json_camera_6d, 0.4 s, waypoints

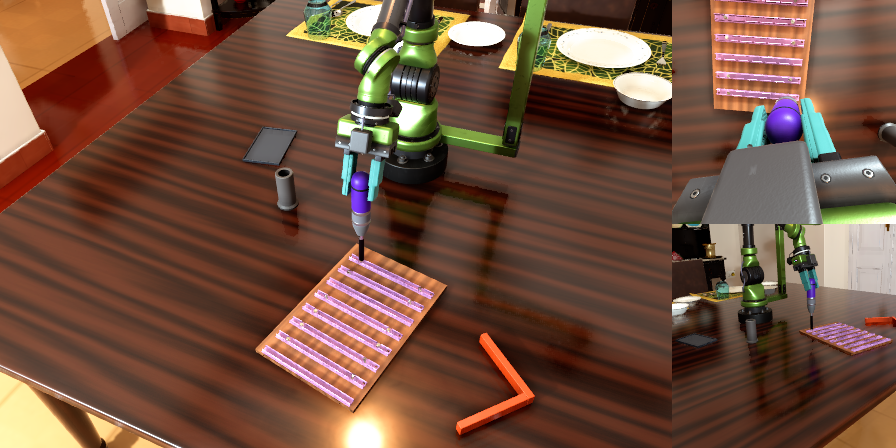R 43 -60 988, -10 91 41, -93 -23 28, 36. Camera 819, -4 -74 -68
{"arm": {"position": [0.043, -0.060, 0.988], "rotation": [-0.353, 0.352, -0.867, -0.930, -0.234, 0.283], "gripper": 0.036}}

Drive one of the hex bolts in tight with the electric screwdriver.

{"arm": {"position": [0.042, -0.059, 0.989], "rotation": [-0.353, 0.350, -0.868, -0.930, -0.233, 0.284], "gripper": 0.000}}
